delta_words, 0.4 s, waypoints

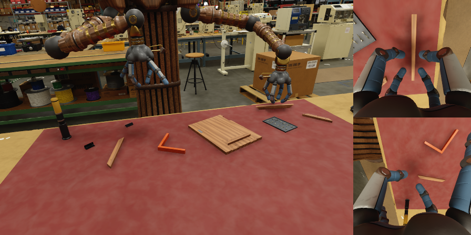R -181 307 1023, 0 100 0, -58 0 -81, 39, tips 0 -29 178, 146 0 157, 0 29 178, -146 0 158. L 586 522 1244, 0 100 0, -73 0 68, 58, tips 0 39 179, 39 0 179, 0 -39 179, -39 0 179. Base. Camera 589, -2 44 90, 100 5 0

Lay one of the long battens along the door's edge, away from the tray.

R right 0 close 1t500501500m500500500r500500500 L right 5 down 37 near 4 open 1t500499500i500500500m500500500r500500500 B500500500
